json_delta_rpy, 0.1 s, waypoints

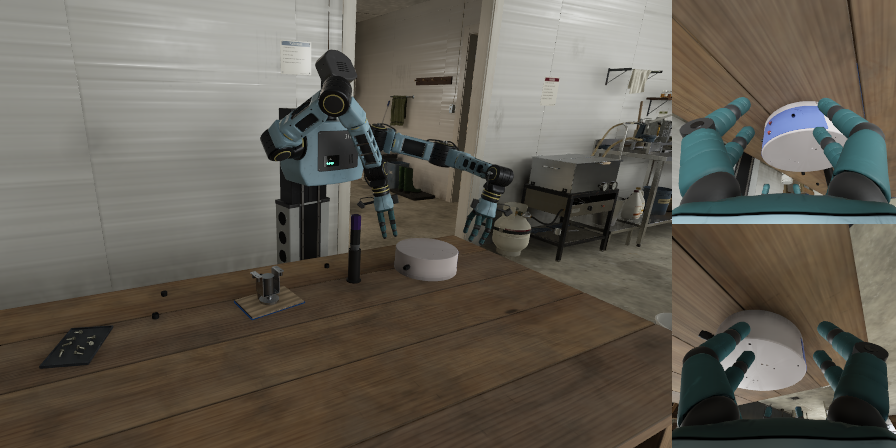R 332 64 874, 19 18 -97, -69 72 -1, 70, tips 19 -43 131, 19 43 131, -19 43 131, -19 -43 131. L 546 265 872, -18 -19 -96, 70 -72 1, 70, tips 19 43 131, 19 -43 131, -19 -43 131, -19 43 131. Base. Camera 1231 -962 1320, -72 62 -30, 65 76 2

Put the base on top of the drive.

{"right": {"position": {"x": -0.4, "y": -0.5, "z": 0.2}, "rotation": {"roll": 0.2, "pitch": 0.5, "yaw": 0.0}, "thumb": {"thumb_x": 0.0, "thumb_y": -0.2, "thumb_z": 0.0}, "index": {"index_x": 0.0, "index_y": 0.2, "index_z": 0.4}, "middle": {"middle_x": 0.0, "middle_y": 0.3, "middle_z": 0.0}, "ring": {"ring_x": 0.0, "ring_y": -0.4, "ring_z": 0.0}}, "left": {"position": {"x": -0.4, "y": -0.2, "z": 0.4}, "rotation": {"roll": 0.2, "pitch": -0.1, "yaw": 0.6}, "thumb": {"thumb_x": 0.0, "thumb_y": 0.2, "thumb_z": -0.8}, "index": {"index_x": 0.0, "index_y": -0.3, "index_z": -0.6}, "middle": {"middle_x": 0.0, "middle_y": -0.1, "middle_z": -0.8}, "ring": {"ring_x": 0.0, "ring_y": 0.3, "ring_z": -1.0}}, "base": {"forward": -1.5, "left": 22.2, "turn_left": -6.1}}
